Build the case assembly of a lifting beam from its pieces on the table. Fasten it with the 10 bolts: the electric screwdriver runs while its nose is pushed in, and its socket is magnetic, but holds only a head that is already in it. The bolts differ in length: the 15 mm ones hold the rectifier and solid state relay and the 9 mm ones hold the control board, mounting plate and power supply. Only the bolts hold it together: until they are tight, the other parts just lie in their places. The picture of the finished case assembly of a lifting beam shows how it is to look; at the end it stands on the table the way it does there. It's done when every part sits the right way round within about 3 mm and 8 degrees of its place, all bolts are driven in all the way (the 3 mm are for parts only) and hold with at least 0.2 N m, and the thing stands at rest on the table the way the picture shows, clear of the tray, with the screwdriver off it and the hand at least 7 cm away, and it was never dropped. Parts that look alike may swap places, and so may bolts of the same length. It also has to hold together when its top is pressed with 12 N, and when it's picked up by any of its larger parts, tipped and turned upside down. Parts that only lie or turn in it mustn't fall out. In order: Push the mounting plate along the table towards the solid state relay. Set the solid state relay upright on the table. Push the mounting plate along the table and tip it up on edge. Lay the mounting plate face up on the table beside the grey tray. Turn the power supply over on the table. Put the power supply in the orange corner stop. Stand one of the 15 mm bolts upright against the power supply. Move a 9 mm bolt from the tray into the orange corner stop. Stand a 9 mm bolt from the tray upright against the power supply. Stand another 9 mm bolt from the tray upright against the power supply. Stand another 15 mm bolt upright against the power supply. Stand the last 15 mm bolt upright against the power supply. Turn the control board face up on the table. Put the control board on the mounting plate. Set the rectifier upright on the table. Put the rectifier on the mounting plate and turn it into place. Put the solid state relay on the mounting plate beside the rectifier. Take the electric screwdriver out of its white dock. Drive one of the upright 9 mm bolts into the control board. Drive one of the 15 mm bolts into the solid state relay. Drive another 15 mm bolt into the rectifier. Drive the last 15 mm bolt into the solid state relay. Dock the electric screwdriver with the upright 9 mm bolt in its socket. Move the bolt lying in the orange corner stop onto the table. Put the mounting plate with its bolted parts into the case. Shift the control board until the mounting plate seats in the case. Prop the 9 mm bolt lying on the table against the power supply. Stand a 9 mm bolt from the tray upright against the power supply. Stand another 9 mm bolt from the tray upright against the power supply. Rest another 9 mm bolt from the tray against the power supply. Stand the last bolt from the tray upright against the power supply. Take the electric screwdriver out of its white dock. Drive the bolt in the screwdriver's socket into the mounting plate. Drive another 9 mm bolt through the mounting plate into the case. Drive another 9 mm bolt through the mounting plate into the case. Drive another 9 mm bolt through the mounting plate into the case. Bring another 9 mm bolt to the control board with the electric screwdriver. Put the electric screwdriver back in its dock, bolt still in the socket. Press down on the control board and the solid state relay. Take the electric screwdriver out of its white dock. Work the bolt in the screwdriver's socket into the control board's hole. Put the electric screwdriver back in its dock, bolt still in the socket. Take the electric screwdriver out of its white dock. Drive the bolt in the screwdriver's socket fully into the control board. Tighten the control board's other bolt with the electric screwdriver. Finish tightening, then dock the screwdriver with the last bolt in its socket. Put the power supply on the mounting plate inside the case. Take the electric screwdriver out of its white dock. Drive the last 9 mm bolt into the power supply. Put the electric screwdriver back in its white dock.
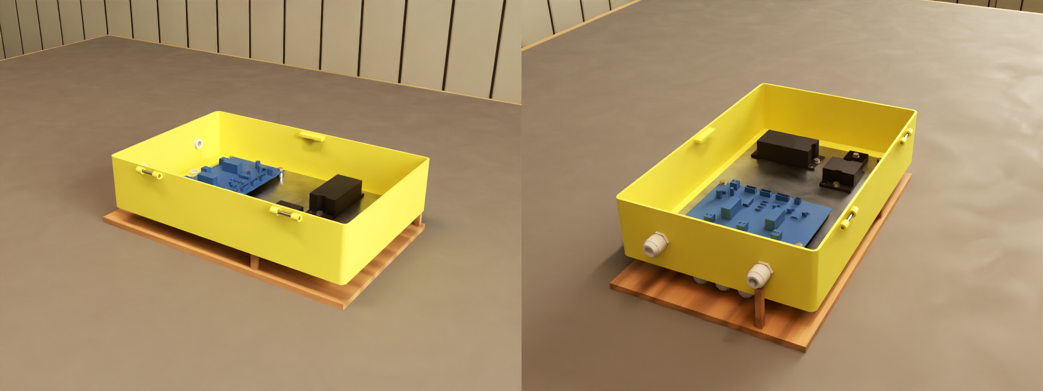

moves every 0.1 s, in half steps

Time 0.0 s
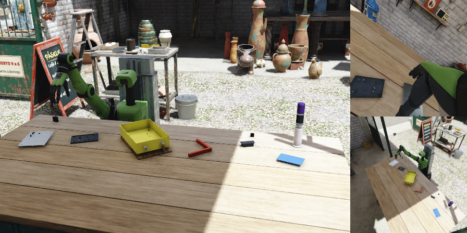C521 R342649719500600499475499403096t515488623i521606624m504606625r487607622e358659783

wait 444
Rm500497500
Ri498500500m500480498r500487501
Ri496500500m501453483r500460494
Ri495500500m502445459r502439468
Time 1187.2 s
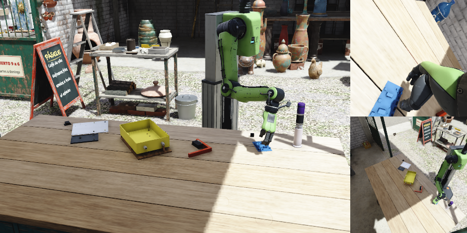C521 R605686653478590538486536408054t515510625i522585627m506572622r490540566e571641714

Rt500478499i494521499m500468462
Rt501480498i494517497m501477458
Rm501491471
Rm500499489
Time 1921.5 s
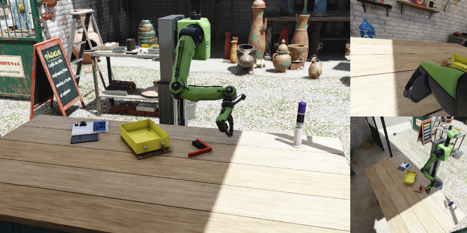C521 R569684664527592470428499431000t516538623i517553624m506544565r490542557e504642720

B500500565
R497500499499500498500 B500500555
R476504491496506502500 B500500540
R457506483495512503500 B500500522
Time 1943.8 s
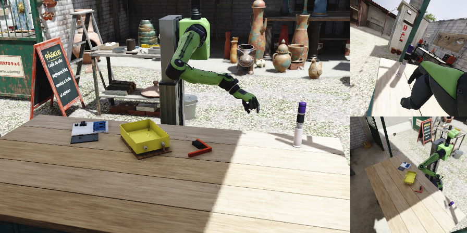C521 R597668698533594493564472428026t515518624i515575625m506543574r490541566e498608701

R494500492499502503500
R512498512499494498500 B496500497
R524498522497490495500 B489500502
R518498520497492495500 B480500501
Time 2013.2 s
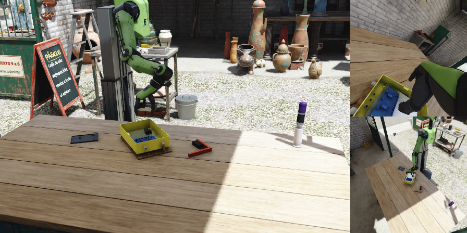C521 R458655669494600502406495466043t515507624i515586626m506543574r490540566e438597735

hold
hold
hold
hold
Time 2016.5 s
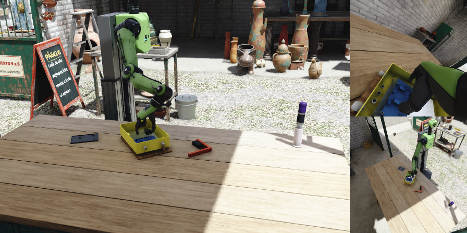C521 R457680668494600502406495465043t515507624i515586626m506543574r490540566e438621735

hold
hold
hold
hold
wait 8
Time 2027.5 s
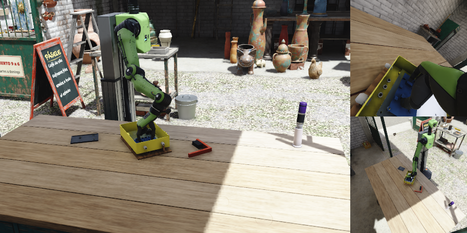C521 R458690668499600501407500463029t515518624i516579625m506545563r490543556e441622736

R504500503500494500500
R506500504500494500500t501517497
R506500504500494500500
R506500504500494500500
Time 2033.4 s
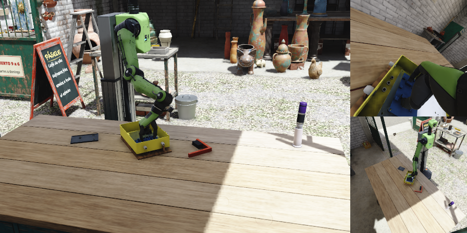C521 R461690668500600500409500458029t514518624i516579626m506545563r490543556e440624737

R498498501500502500500
hold
R499498503500500500500
R497498504501498502500
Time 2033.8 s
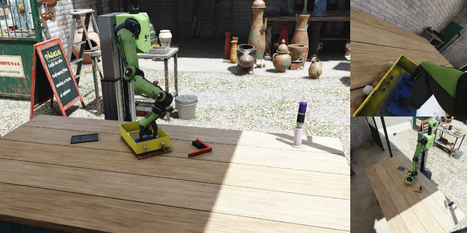C521 R461690669499600500409500458029t515518624i516579626m506545563r490543556e440624737

R500496500500498500500
R501496497500498500500
R502496499500496500500
R501496502503498501500
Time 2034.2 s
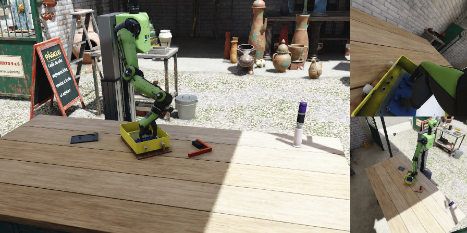C521 R461690669499600501410499455029t516518624i515579625m506545563r490543556e439625737

hold
R502498499499502498500
R502500499t501517497
R503500501497502499500
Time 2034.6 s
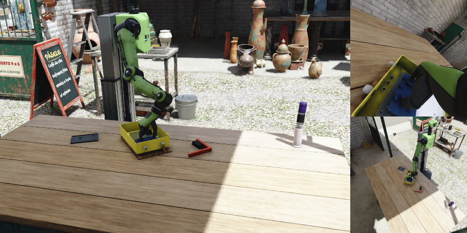C521 R461690668499600501410500456029t516518624i515579625m506545563r490543556e439625737

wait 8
R500498500
hold
hold
hold
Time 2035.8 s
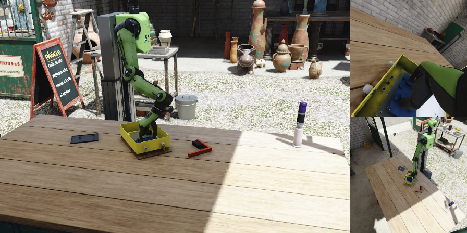C521 R461690668499600500410499457029t515518624i515579625m506545563r490543556e439625738

hold
Rt501517497
hold
hold
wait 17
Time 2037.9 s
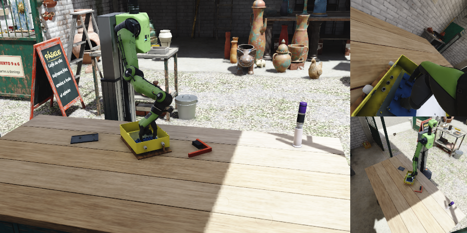C521 R461690668499600500410500457029t515518624i515579625m506545563r490543556e439625738

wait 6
Rt500517497
hold
hold
R503498501499500498500
R504498498
Rt501517497
hold
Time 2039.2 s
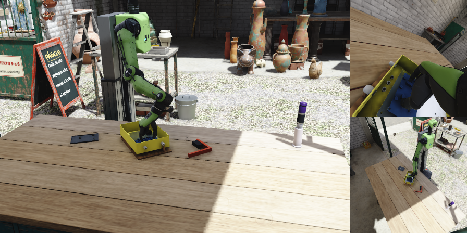C521 R461690668500600500410500457029t514518624i515579625m506545563r490543556e439625737

R503498501
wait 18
Rt502517497
hold
hold
hold
hold
hold
hold
hold
hold
hold
hold
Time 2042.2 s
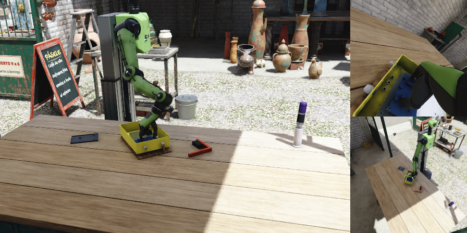C521 R461690668500600500410500457029t515518624i515579625m506545563r490543556e439625738

hold
hold
hold
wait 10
Rt502515498i501485498
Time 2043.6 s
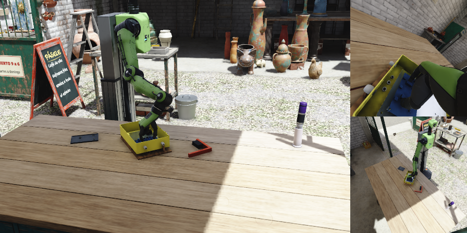C521 R461690668500600500410500457031t515517624i515580625m506545563r490543556e439625738

Rt501507499i501493499
Rt500499500i500501500
Rt500498500i500502500
Rt500497500i500503500
Rt500496500i500503500
Rt500490500i500508500m500499504r500499503
Ri500506500m500498507r500499505
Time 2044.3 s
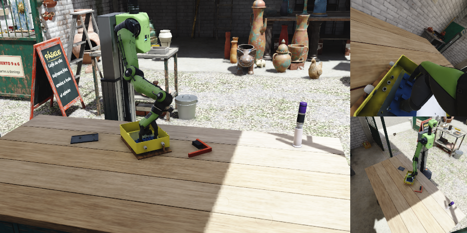C521 R461690668500600500410500457041t514509624i515587626m506544565r490542557e439625737

Rm500498507r500499505
Rm500500506r500499506
Rm500501505r500499505
Rr500499504
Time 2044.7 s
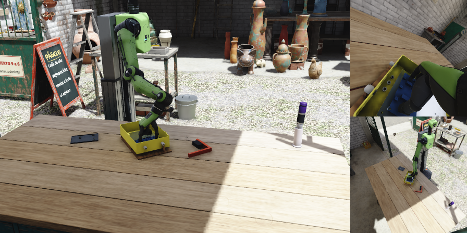C521 R461690668500600500410500457046t515505624i515588625m506543573r490541565e439625737

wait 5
R500498500
R500494500
R500490500501498502500
R500486500504498503500
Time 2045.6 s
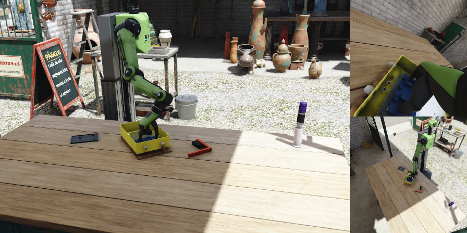C521 R461689668500600500410500456046t515505624i515588625m506544574r490540566e439624737

R499482498504500503500
R501476497505502502500
R501472497506500504500
R502468499506500504500
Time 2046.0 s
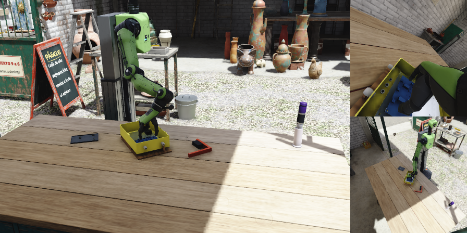C521 R461685668498600504410499456046t515505624i515588625m506544574r490540566e440622736

R500474500504500503500
R500488500503500501500
hold
R501500502
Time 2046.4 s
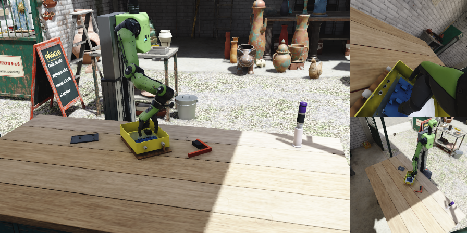C521 R461682668496600506410499456046t515505624i515589625m506544574r490540566e440621735

hold
hold
hold
hold
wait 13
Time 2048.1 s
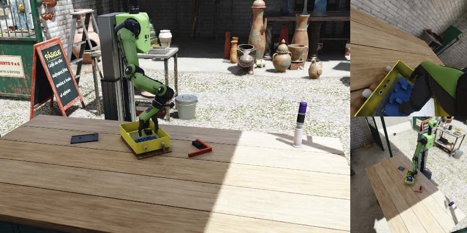C521 R461682668496600506410499456046t515505624i515588625m506544574r490540566e440621735

hold
hold
hold
hold
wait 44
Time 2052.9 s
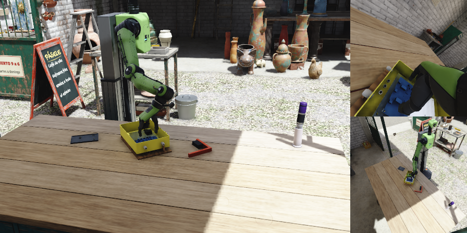C521 R461682668496600506410499456046t515505624i515588625m506544574r490540566e440621735

hold
hold
hold
hold
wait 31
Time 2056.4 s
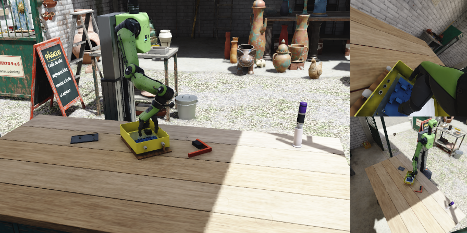C521 R461682668496600506410499456046t515505624i515588625m506544574r490540566e440621735

hold
hold
hold
hold
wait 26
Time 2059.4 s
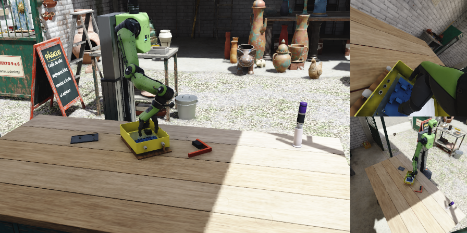C521 R461682668496600506410499456046t515505624i515589625m506544574r490540566e440621735

hold
hold
hold
hold
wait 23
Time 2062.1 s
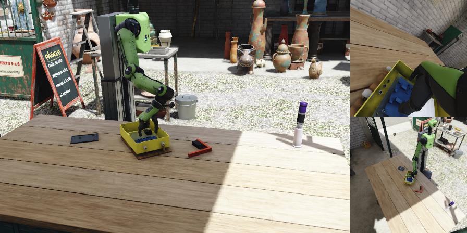C521 R461682668496600506410499456046t515505624i515589625m506544574r490540566e440621735

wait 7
R500496500
R500492500
R500488500501500502500
R501486502
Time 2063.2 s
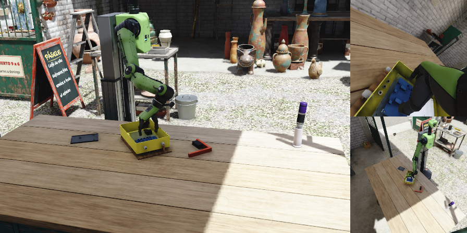C521 R461680668496600506410499456046t515505624i515589625m506544574r490540566e440621735

R501484502
R500486500498500501500
hold
hold
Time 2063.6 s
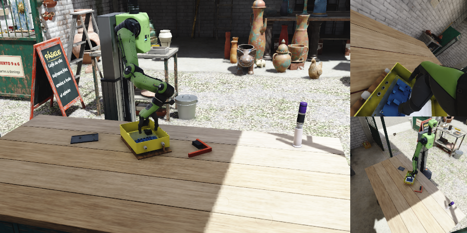C521 R461678668495600505410498456046t515505624i515588625m506544574r490540566e440621735

hold
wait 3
Rt500497500i501504500m499500507
Rt500492500i504510500m499505525
Rt500486500i506513500m499530545
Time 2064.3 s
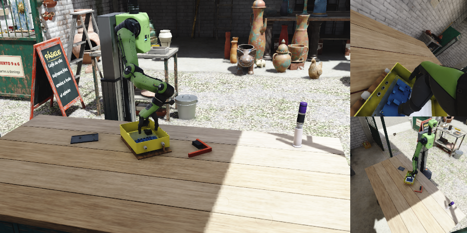C521 R461678668495600505410498456051t515502624i516593626m507543584r490540566e440621735

Rt500486499i506512499m498552541
Ri505507499m500554524
Rt501496499m503535506
Rm502516500
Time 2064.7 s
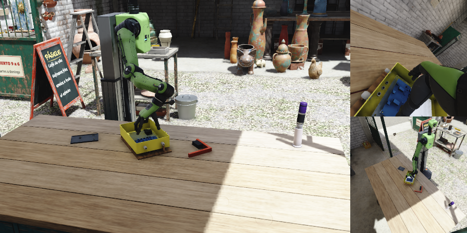C521 R461678668495600505410498456096t515489623i523604625m505601626r490540566e440621735

hold
hold
hold
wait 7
R500494500
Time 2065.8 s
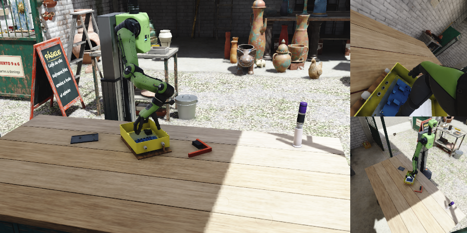C521 R461678668495600505410498456096t515488623i524604625m506607625r490540566e440621735

R501486502501500502500
R503472501
R508460503503496501500
R521450503504490500500
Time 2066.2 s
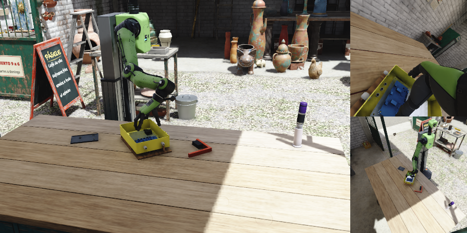C521 R462672668494600506411498455096t515488623i524604625m506607625r490540566e439620734

R539446508507482497500
R556448511508474494500t500507502i500493501m500492500
R566456513512468492500t500511502i500488501m500488500
R569464514512466492500t500511501m500488500
